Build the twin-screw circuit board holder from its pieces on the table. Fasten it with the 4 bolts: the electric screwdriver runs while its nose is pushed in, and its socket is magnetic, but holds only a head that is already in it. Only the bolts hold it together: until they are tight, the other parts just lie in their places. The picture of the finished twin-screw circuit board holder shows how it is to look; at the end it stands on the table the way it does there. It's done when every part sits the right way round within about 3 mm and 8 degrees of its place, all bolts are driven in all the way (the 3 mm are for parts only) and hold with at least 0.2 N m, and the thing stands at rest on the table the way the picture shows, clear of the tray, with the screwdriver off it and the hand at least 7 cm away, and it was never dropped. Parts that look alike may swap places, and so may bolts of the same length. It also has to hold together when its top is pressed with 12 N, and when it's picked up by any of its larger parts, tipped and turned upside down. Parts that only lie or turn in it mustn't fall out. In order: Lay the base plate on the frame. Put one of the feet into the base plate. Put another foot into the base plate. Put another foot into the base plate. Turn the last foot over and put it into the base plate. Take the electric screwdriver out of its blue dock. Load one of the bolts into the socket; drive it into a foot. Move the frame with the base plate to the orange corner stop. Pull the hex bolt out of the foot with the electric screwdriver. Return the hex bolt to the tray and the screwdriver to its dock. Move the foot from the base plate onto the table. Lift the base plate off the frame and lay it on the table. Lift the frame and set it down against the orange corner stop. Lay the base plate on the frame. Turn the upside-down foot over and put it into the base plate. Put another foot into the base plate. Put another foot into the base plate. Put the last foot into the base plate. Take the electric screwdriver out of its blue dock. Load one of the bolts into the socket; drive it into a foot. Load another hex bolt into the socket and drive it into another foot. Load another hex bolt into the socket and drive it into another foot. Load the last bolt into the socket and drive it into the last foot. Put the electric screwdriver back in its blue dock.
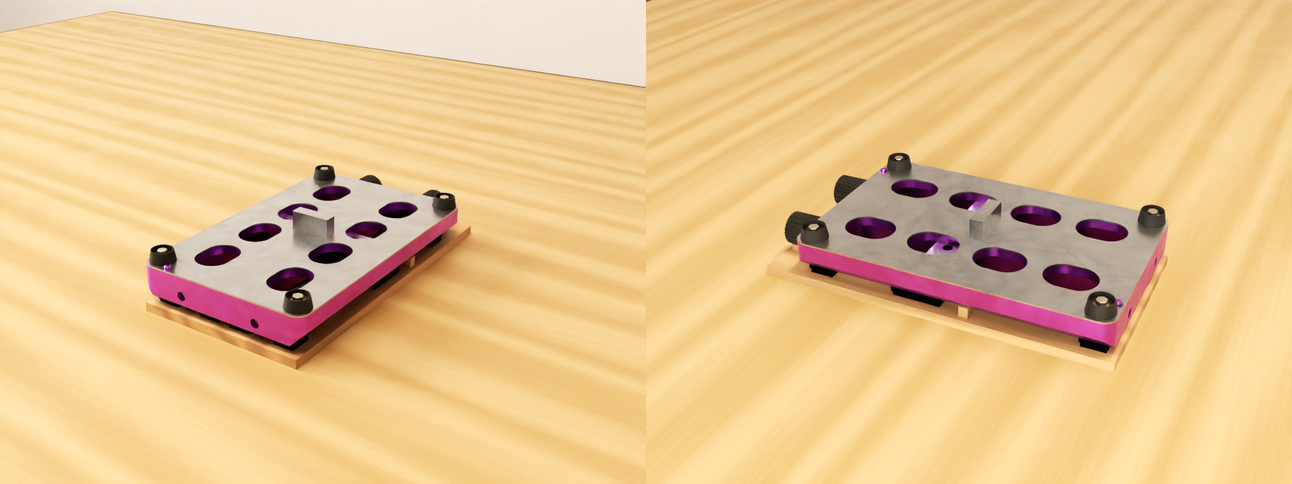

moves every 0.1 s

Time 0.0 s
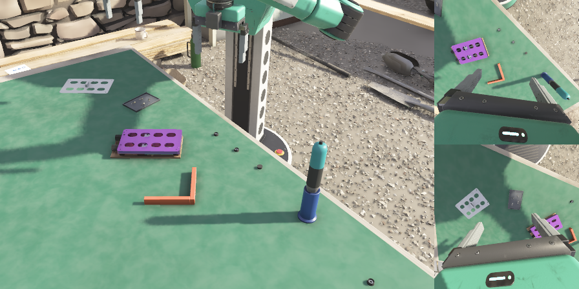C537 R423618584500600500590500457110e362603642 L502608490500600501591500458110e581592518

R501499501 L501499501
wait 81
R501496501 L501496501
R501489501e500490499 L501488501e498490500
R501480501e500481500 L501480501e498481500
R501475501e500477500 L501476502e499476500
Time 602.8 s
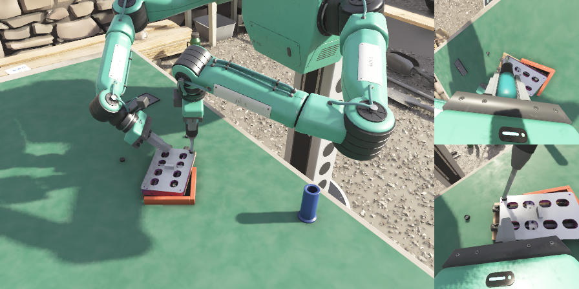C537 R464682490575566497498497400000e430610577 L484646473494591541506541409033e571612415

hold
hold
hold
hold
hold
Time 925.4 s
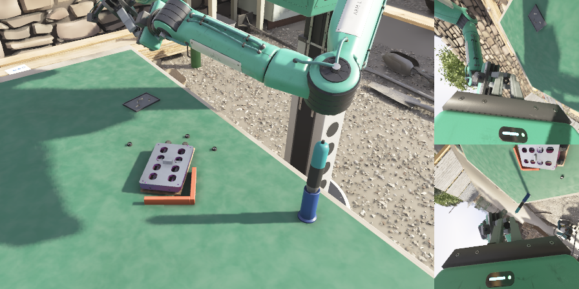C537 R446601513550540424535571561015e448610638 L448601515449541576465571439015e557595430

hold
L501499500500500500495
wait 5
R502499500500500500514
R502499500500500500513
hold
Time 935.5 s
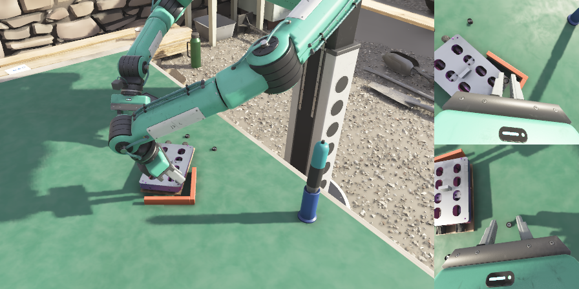C537 R432683506494582443400500510044e456621627 L476679455552582524542500409015e530592446

L501504499
L501505499
L501505500
L501504501
L501499500
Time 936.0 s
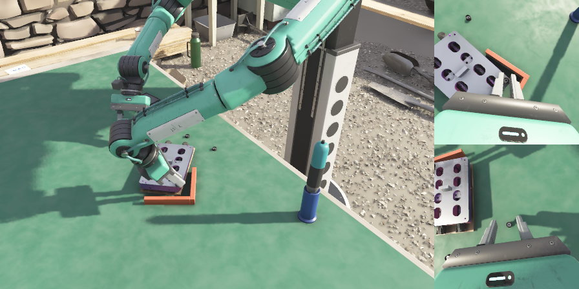C537 R432683506494582443400500510044e456621627 L476682455553582524542500409015e529593448

hold
hold
hold
hold
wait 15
L502499500
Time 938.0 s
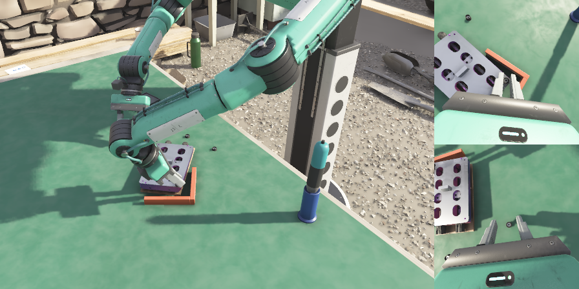C537 R432683506494582443400500510044e456621627 L476682455552582524542500409015e530593448

hold
hold
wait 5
L501499501500500500514
L501499501500500500509
hold
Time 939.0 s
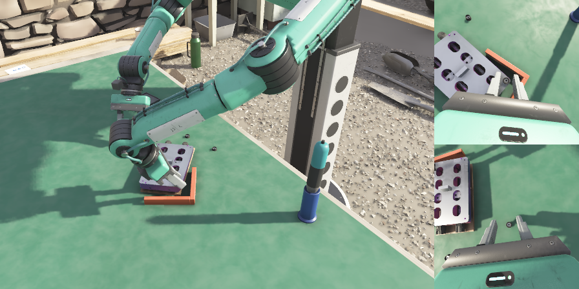C537 R432683506494582443400500510044e456621627 L476682455552582524542500409024e530593448

hold
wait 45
R501499500500500500494
R501501500
R500503499500500500494
R500505499
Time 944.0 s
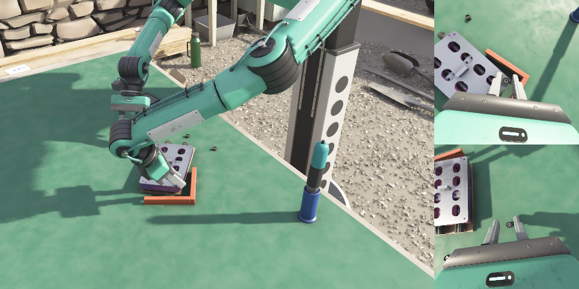C537 R432684506494582443400500510032e456621627 L476682455552582524542500409024e530593448

R500505500500500500494
R501505500
R500505500
R500505500
R500505500 L502499500
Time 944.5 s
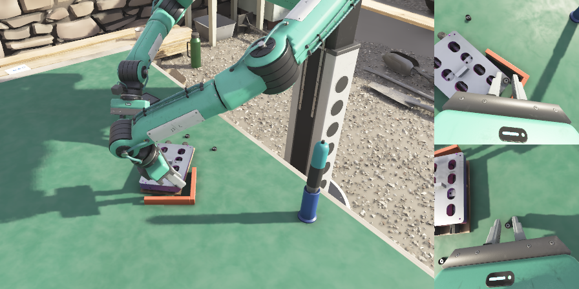C537 R431687506494582443400500510026e457622626 L476682455552582524542500409024e530593448

R501505500
R501505500
R501504500
R501504500
R501499500
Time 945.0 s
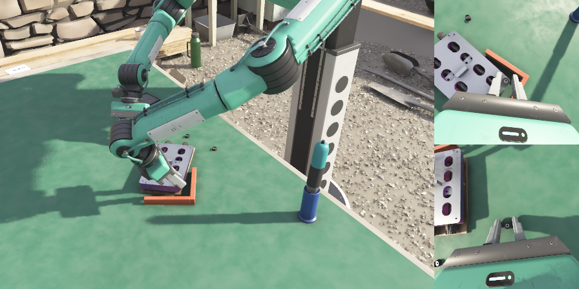C537 R431690506494582443400500510026e457623625 L476682455552582524542500409024e530593448

hold
hold
hold
hold
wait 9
R501499500500500500494
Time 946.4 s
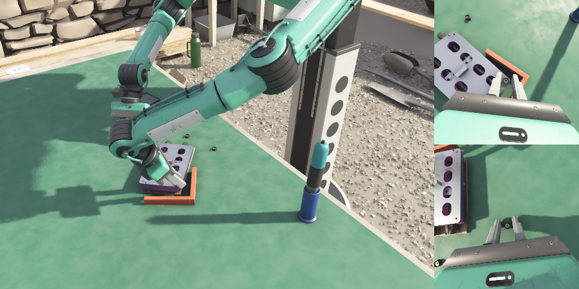C537 R431690506494582443400500510026e457623625 L476682454552582524542500409024e530593448

hold
R501498501500500500494
hold
R501498501500500500495
hold
R501499500500500501495
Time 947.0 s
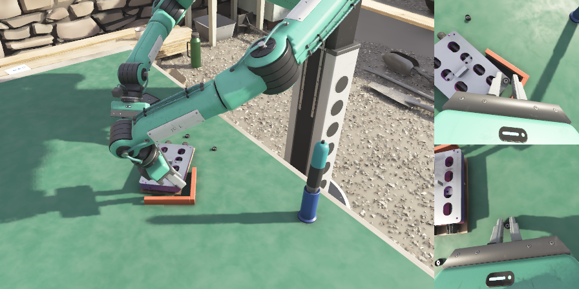C537 R431689506495582443400500510015e457622625 L476682454552582524542500409024e530593448

R501499500500500501504
R502499500500500500500
hold
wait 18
R501496500 L502496500
R501487500 L503486500
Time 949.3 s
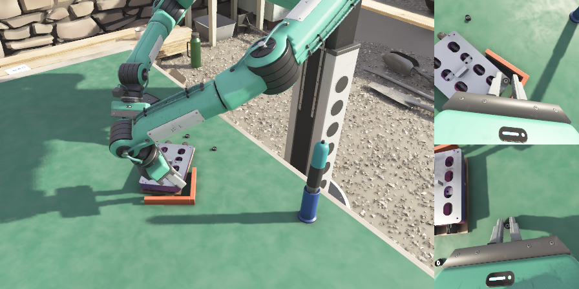C537 R431689506494582443400500510015e457623625 L476681454552582524542500409024e530593448

R500476499500499500500 L507476499501503502540
R501466496501497500500 L518469496504509506540
R504464488502493501500 L530467492507515510530
R511474472504484501500 L539469488509519512500
R517486458505476501500 L543473487509522513500e552479461
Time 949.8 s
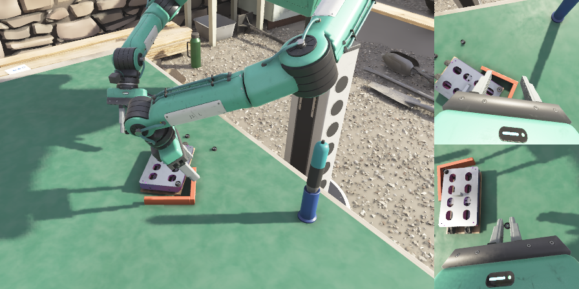C537 R433675500500584445400499498015e451618621 L487667452546586521523512403066e548585429

R520494452505472500500 L543474485508524513500
R521496452503471500500 L543473486508524513500
R521496451501471499500 L543471487507525512500
R521495451500471499500 L544470488506525512500
R522494452498471498500 L545470488505525512500
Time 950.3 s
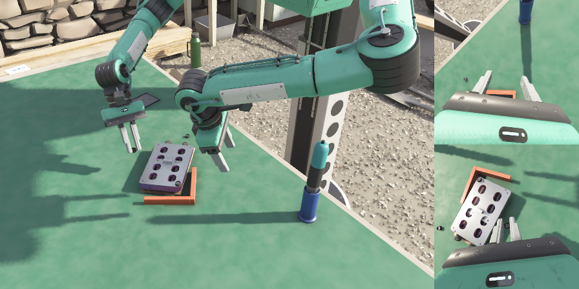C537 R444673474527586457415501448015e449611588 L509652444532594515475523406066e578573414

R521496455497472498500 L545471488504525511500
R517503460496476498500 L543471489503525511500
R513508468496481498500 L542472491502525510500
R508513484497489499500 L542473491501525510500
R503514497498496500500 L543474491501526509500
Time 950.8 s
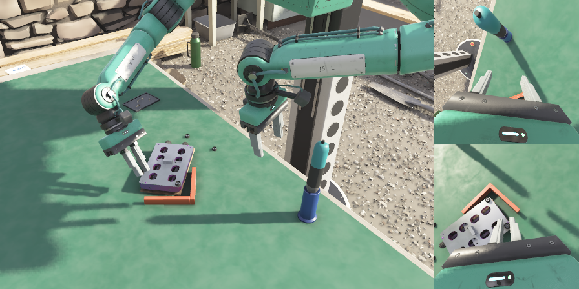C537 R452675455546582467441500419015e460603556 L532638438517598508431518430066e611561412

L543473492500526509500
R500502503500500500500 L541472493499526509500
L540475491498525509500
L538481491498522507500
L526492494498515504500
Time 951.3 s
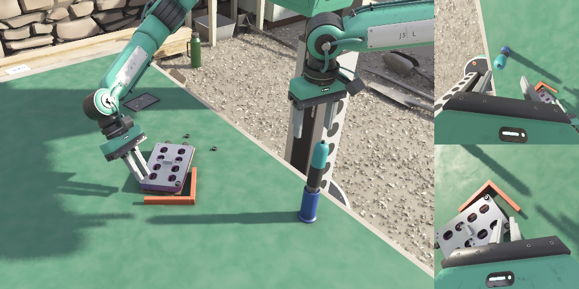C537 R452678455547582467442500419015e462603554 L554625433502600502405503467066e643550423

L513501497499508502500
L504504499
L501501500500501500500
hold
hold
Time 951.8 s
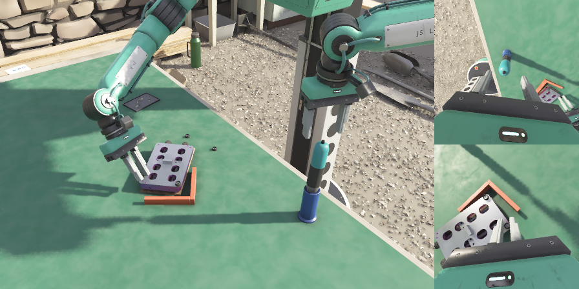C537 R452678455547582467442500419015e462602554 L557626432500600501403501475066e647549426

R501498502
hold
hold
hold
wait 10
R501499502
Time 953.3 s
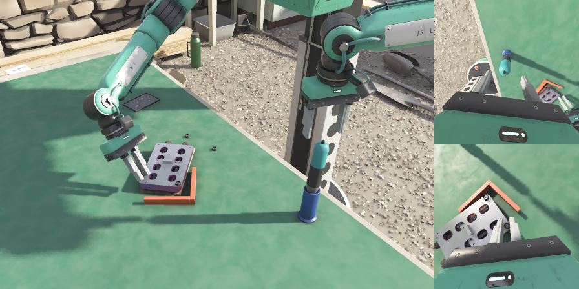C537 R452678455546582467442500419015e462602554 L557626432501600501403501475066e647549425

R501501502
R501504503
R501504503
R501504503
R501504502
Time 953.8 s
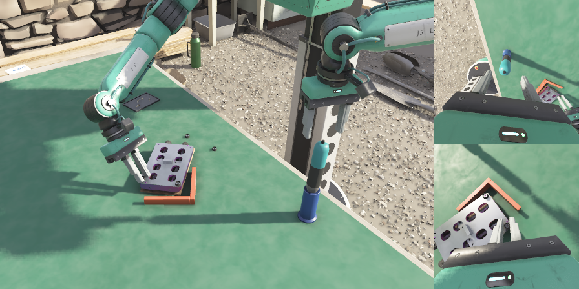C537 R452680455547582467442500419015e463603553 L557626432501600501403501475066e647549425

R501504502
R500503503
R499502503
R501498502
hold
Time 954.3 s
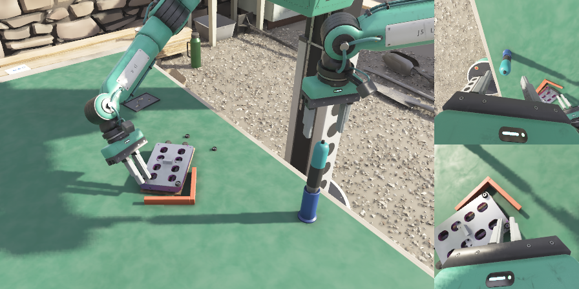C537 R452682455547582467442500419015e464603552 L558626432500600501403501475066e647549425

hold
R500499502
hold
hold
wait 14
R500499502
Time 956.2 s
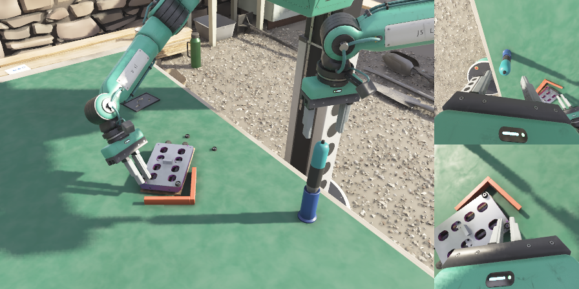C537 R452682455547582467442500419015e464603552 L557626432501600501403501475066e647549425

hold
hold
R500499502
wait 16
R500499502499500500515
R500499502499500500509
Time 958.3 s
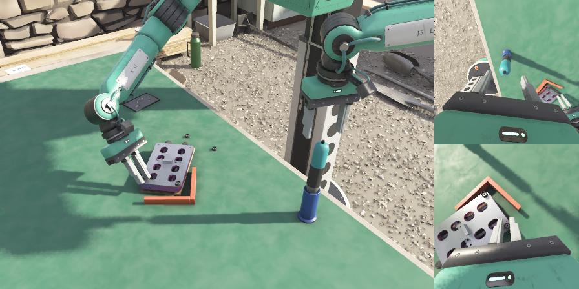C537 R451682455547582466442500419025e464603552 L557626432500600501403501475066e647549425

hold
hold
hold
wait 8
R501497502
R501489502
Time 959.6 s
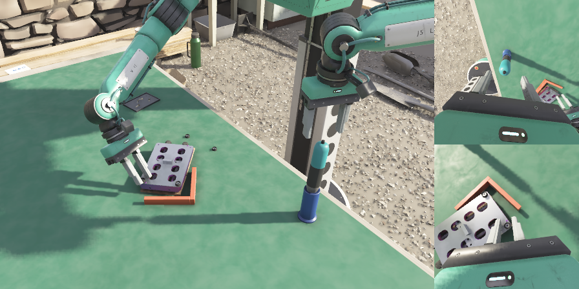C537 R452681455547582466442500419024e464603553 L557626432501600501403501475066e647549425

R501481505500502501520
R506480514501505501500
R511484525501508501500
R514490536501511501500
R517496545501514500500
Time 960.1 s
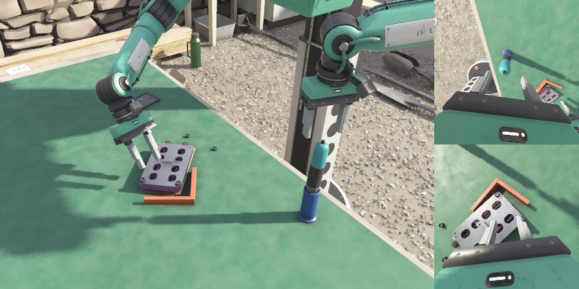C537 R456674467539584462431499427044e453609574 L557626432500600501403501475066e647549425

R519499549501515500500
R519499549500515500500
R518499549500515500500e500514560
R518499549500515500500
R518498548499515499500
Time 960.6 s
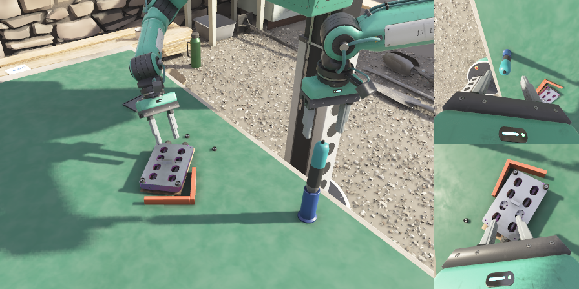C537 R466673492527584453414499449044e450617608 L557626432500600501403501475066e647549426

R519498548499515499500
R518500548499515499500
R517501544498514499500
R515509537498512499500
R512519527499509499500
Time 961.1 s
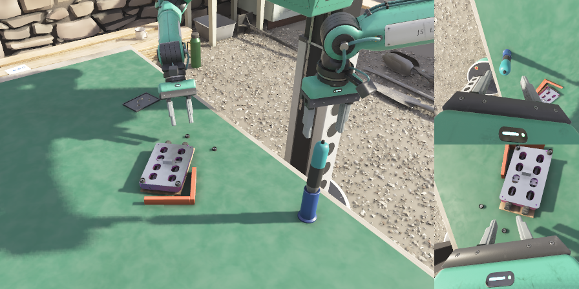C537 R474676514515582445404499472044e457620635 L557626432500600501403501475066e647549425

R509522516499505499500
R505519506
R502512501
hold
hold
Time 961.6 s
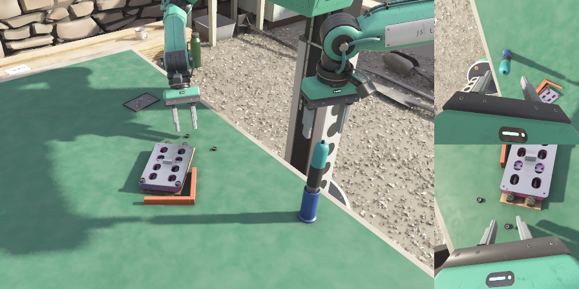C537 R476683517514582444403500475044e462623639 L557626432501600501403501475066e647549425

hold
hold
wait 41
R501500501500500500494
R502502502
R502504502500500500494
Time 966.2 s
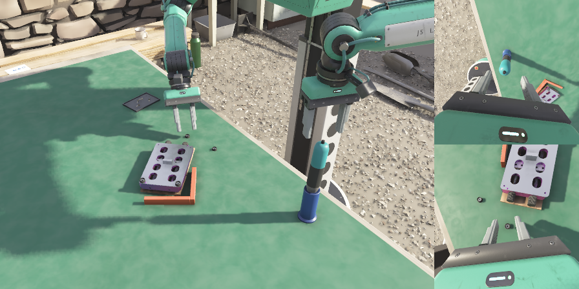C537 R476684517514582444403500475033e462623639 L557626432501600501403501475066e647549425

R502505502
R502505502500500500494
R502505502
R501505501
R501505501
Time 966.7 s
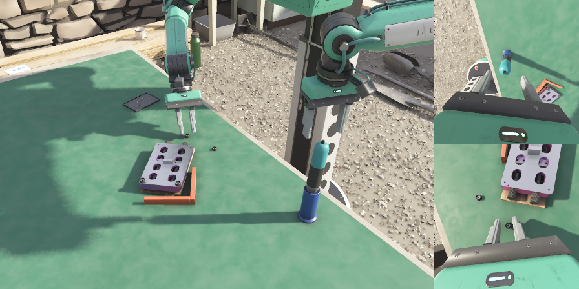C537 R477687517514582445403500475027e463624639 L557626432501600501403501475066e647549425

R501505501
R501504501
R500504501
R499505501
R500505502
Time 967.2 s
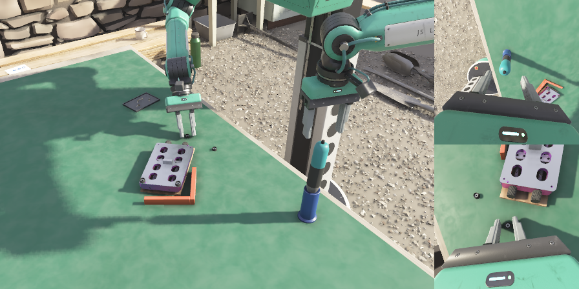C537 R477690517514582445403500475027e464624639 L557626432501600501403501475066e647549425

R500504502
R500499501
hold
hold
hold
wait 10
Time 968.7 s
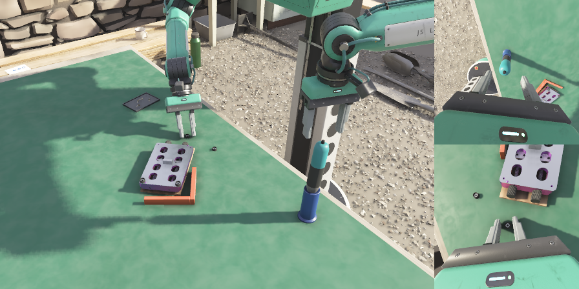C537 R477689517514582444403500475027e464624639 L557626432501600501403501475066e647549425

R501500501500500500494
R501499502
R501498502500500500494
hold
R500499501500500500495
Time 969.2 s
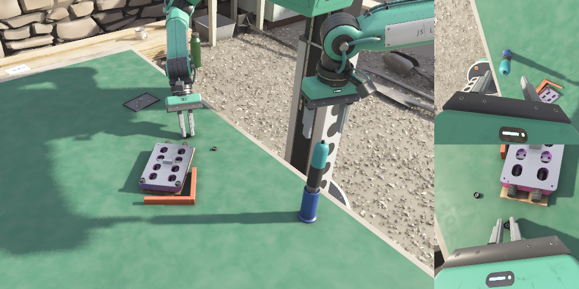C537 R477689517514582445403500475015e464624639 L557626432501600501403501475066e647549425

hold
R500500501500500500495
R500500501500500500504
R500499501
hold
R500497501
R501490501
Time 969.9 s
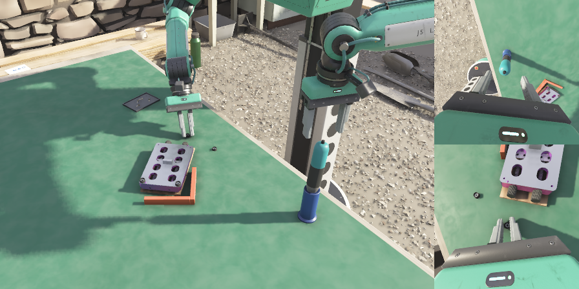C537 R477689517514582445403500475015e464624639 L557626432501600501403501475066e647549425

R500480501
R497468499500501500500
R492462494500504500500
R481469482500509500500
R472481470500513500500
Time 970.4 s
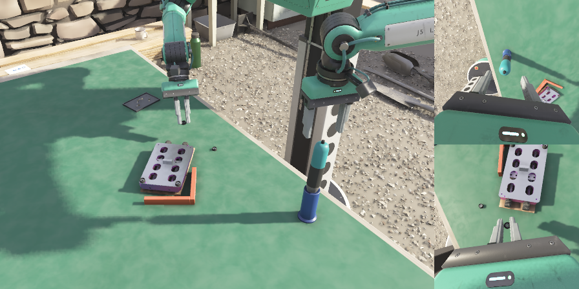C537 R473674514511582444402500481015e461622637 L557626432500600501403501475066e647549425

R467490465500516500500
R466495465500517501500
R469502471500515501500
R475507478499512501500
R485512489499507501500
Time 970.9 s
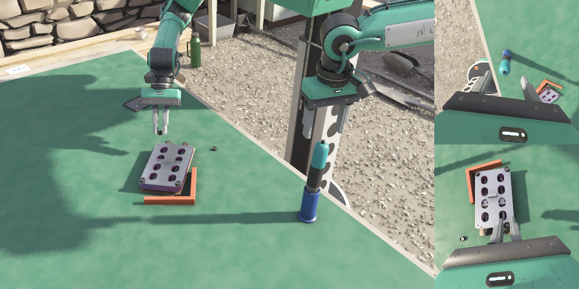C537 R457674497496582443400500508015e462627621 L557626432501600501403501475066e647549425

R495513498
R500509502
hold
hold
R500499501
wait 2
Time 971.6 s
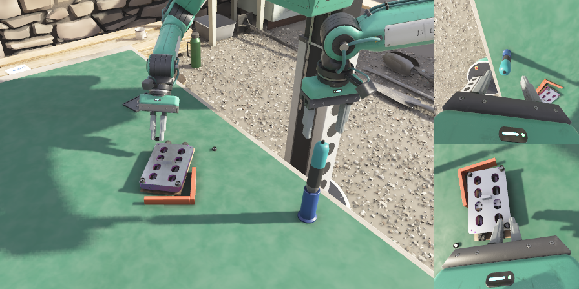C537 R455677496494582443401499510015e464628620 L557626432501600501403501475066e647549425

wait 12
R501501501
R501503501
R501504501499500499500
R501504502
R501504502
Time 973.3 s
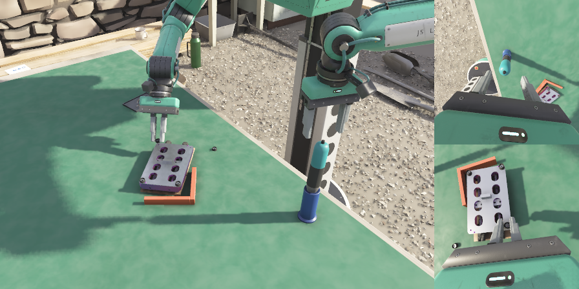C537 R456679496494582443401500510015e464629620 L557626432501600501403501475066e647549425

R501504502
R501504502
R500504502
R500504501
R500503501
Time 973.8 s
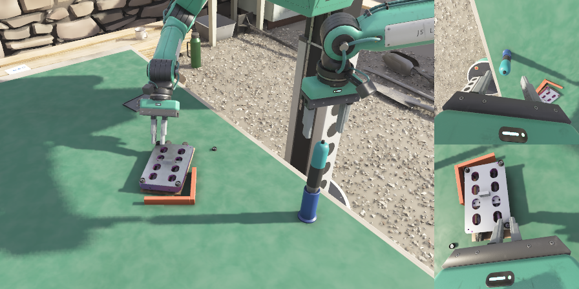C537 R456682496495582443401500510015e465629621 L557626432501600501403501475066e647549425

R501502501
R500499501
hold
hold
hold
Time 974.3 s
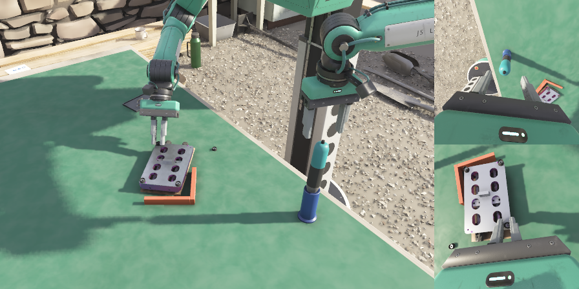C537 R456682496494582443401500510015e465629620 L557626432501600501403501475066e647549425

hold
hold
hold
hold
hold
hold
hold
hold
hold
hold
hold
hold
hold
R500499501500500500515
R500499501500500500509
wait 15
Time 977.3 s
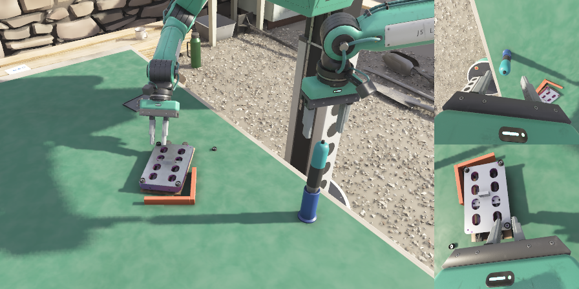C537 R456682496495582443401500510024e465629620 L557626432501600501403501475066e647549425

R501496502
R501489502
R507482502500497500520
R522479502502491500500
R536483504503485500500
